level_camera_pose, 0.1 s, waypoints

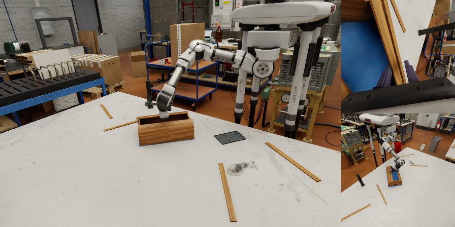R -79 540 1152, -11 69 71, -11 -72 68, 34. Base. Camera 661, -2 42 90, 100 5 0
R480635538489569571489428568034 B500500500

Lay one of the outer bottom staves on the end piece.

R481631535489572568489431571034
